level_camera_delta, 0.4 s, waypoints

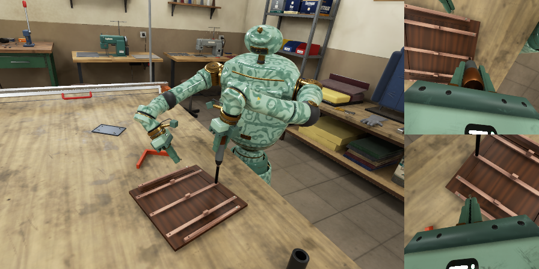R -60 526 805, 59 79 -14, -7 -13 -99, 2. L 98 422 749, -12 98 17, 80 -1 60, 30. Base. Camera 598, 4 45 89, 100 -8 0

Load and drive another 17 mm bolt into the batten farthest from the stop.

R556524454508515486499 L500504500500500500470
